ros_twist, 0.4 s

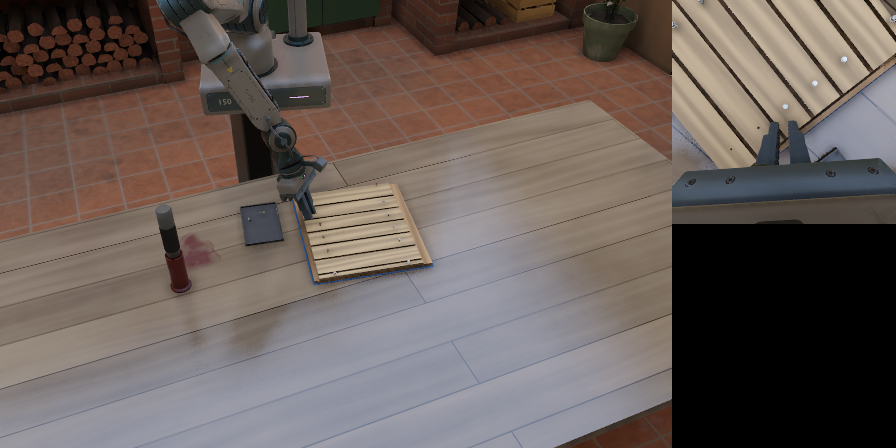R 485 127 48, 14 27 -95, 88 -48 0, 10. Base. Camera 1711 56 1097, -74 8 -66, 12 99 0

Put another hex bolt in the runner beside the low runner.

twist: {linear: {x: -0.036, y: -0.060, z: 0.022}, angular: {x: -0.72, y: 0.36, z: 0.16}}
gripper: {position: 0.010}
cmd_vel: {linear: {x: 0.000, y: 0.000}, angular: {z: 0.000}}
